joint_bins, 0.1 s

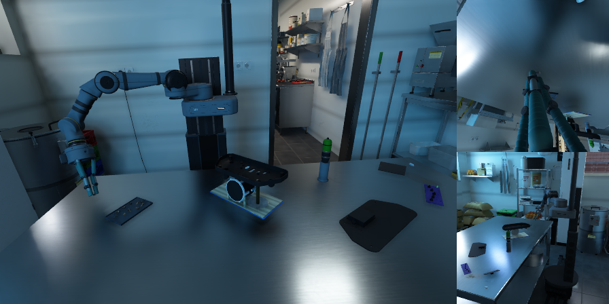R joints 44 21 79 63 23 57 -30, 480 -456 44, 40 25 -88, -89 -12 -44, 13. Torso joints 830. Base. Camera 1293 96 512, -93 3 -37, 5 100 -5

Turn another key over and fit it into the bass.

129 139 136 133 154 138 89 19 128 128 128 128
